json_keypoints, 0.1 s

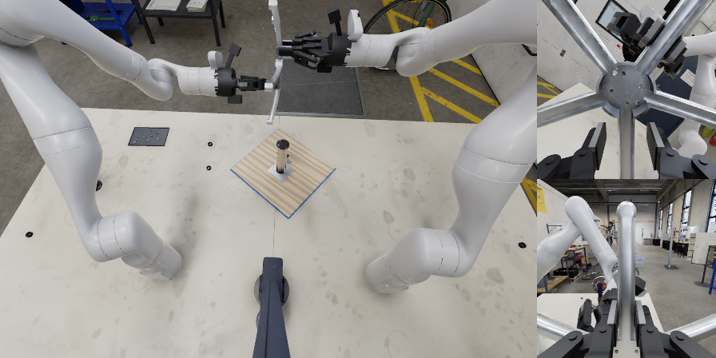R 501 -9 1200, 1 100 0, 100 -1 0, 16. L 474 27 1113, -1 -100 0, -81 1 59, 43. Camera -93 4 1570, 51 3 -86, 6 -100 0
{"right": {"points": [500.7, -128.5, 1200.5, 483.4, -8.4, 1200.5, 519.5, -8.6, 1200.3]}, "left": {"points": [475.2, 146.9, 1112.9, 449.0, 27.0, 1131.5, 499.8, 26.7, 1094.3]}}

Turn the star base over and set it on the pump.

{"right": {"points": [500.6, -128.7, 1200.4, 491.4, -8.6, 1200.5, 511.4, -8.7, 1200.5]}, "left": {"points": [475.1, 146.8, 1112.9, 465.2, 26.9, 1119.7, 483.7, 26.8, 1106.1]}}
